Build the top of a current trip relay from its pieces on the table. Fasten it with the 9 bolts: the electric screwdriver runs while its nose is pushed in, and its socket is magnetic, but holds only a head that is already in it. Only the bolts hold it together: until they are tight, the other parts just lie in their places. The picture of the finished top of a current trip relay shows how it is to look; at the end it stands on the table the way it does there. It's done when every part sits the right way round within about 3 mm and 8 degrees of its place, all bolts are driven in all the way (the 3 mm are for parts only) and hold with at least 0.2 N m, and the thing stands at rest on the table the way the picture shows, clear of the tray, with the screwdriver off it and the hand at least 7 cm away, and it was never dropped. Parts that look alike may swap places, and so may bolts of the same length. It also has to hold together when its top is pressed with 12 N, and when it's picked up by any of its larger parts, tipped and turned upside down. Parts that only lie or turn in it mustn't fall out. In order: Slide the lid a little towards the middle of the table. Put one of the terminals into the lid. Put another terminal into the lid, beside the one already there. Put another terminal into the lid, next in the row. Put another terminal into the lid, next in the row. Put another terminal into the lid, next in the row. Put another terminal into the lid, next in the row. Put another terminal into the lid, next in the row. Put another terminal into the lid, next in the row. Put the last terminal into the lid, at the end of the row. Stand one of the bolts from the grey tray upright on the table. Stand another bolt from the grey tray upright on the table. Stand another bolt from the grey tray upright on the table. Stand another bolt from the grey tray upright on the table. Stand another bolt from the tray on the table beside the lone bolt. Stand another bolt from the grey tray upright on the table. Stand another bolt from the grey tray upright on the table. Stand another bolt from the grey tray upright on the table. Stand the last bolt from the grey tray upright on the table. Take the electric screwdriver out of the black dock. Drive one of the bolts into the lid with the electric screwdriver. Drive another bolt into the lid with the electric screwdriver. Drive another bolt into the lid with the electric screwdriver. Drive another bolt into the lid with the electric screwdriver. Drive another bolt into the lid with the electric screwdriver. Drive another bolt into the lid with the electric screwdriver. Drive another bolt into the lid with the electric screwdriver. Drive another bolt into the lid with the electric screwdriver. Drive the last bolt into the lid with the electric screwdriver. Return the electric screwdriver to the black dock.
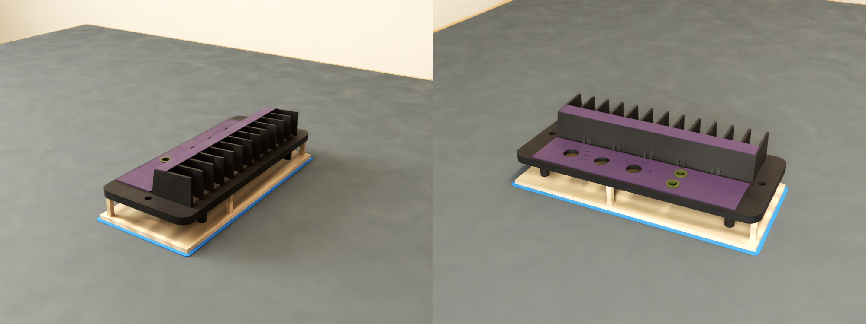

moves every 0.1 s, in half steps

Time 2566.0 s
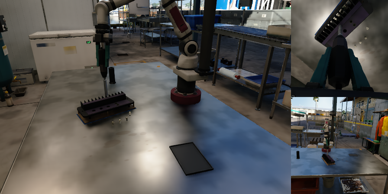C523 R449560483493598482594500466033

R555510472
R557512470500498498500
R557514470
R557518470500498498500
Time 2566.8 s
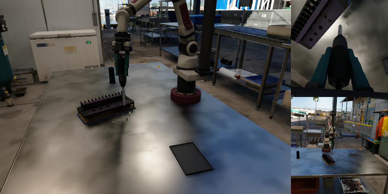C523 R472568471493598482595500467033

R531516485
R524514489
R514514493
R510512496
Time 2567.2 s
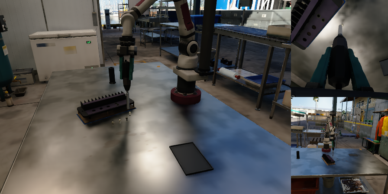C523 R476572469493598482595501468033

R508510496
R504510498
R502508500
R502504500
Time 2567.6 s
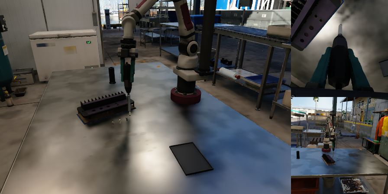C523 R477574468494598482595500468033

R500502500
R500504500
hold
R500500500
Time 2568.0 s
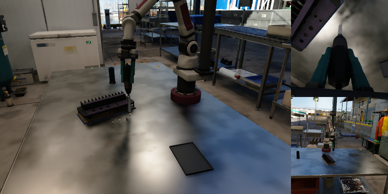C523 R477575468493598482595500468033

R500500500
hold
hold
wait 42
R502498498
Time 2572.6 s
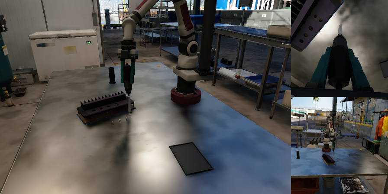C523 R477575468493598482595500468033

hold
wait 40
R500500500
R500502500
R500502500
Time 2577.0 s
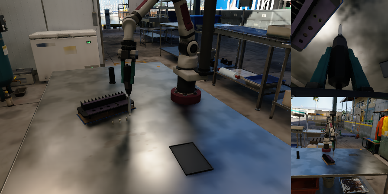C523 R477576468493598482595500468033

R500502500
R500502500
hold
hold
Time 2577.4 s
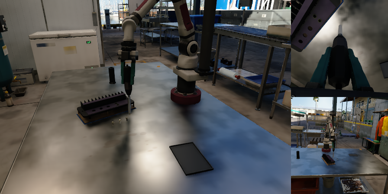C523 R477577468493598482595500468033

hold
hold
hold
hold
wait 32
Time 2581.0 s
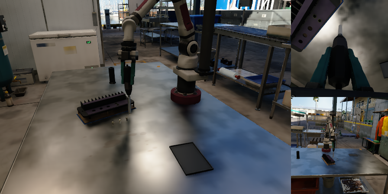C523 R477577468493598482595500468033

hold
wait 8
R500496500
R502490500
R500480502
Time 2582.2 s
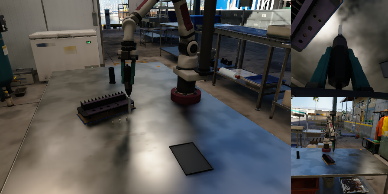C523 R477576468494598482595500468033

R496468502
R486460507
R470458513
R451458524
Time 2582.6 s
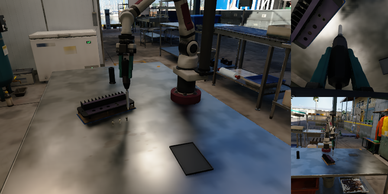C523 R475569469494598482595500468032

R435460533
R423464539
R416468543
R418472541
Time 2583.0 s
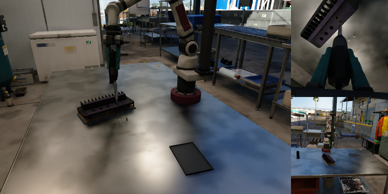C523 R458560477494598482595500468033

R425478539
R437482534
R447486526
R457496520
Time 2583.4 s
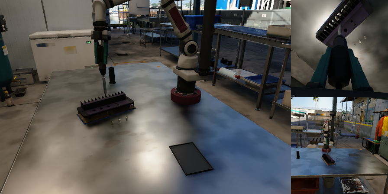C523 R445557484494598482595499468033

R469508515
R480514511
R490516504
R496516500
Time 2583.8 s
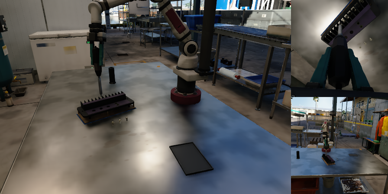C523 R440559487494598482595500468033

R498512500
R500508500
R502506500
hold
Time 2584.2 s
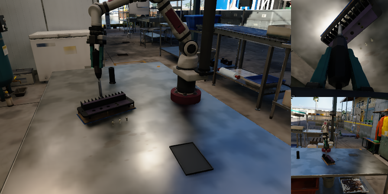C523 R440562487493598482595500468033

R500500500
R500500500
hold
R500498500
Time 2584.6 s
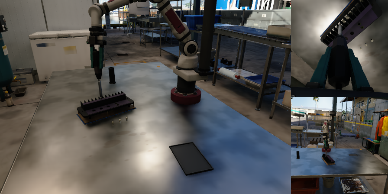C523 R440563487493598482595500468033

hold
hold
hold
hold
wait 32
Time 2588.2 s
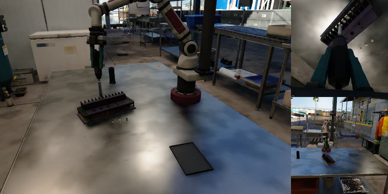C523 R440562487493598482595500468033

hold
hold
hold
hold
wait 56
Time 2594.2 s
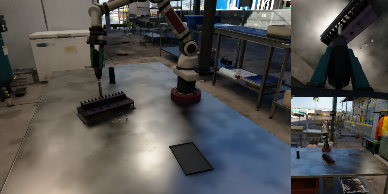C523 R440562487493598482595500468033

hold
hold
hold
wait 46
R500500500
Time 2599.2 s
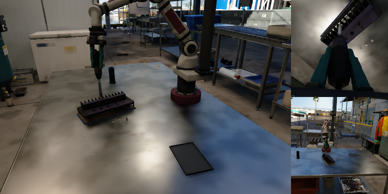C523 R440562487493598482595500468033

R500502498
R500504500
R500508500
R500510500
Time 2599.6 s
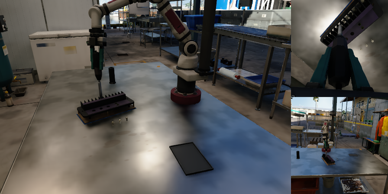C523 R440564486493598482595500468033

R500510500
R502508500
R502506500
R502504500
